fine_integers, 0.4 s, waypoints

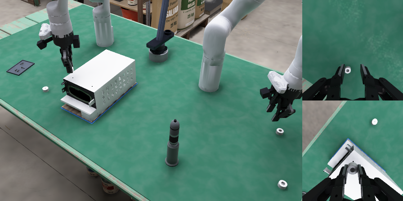R 508 -67 194, 0 0 -100, -70 -71 0, 24. L 188 649 110, 0 -15 -99, -70 -71 10, 38. Camera 1077 749 826, -61 -45 -65, -60 80 1
50751,-6723,19429,29037,-11960,-1,2428,18775,64882,10984,27801,-11337,912,3844

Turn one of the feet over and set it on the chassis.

50749,-6721,19331,29032,-11953,-8,0,16507,68906,6912,29036,-11883,35,3845
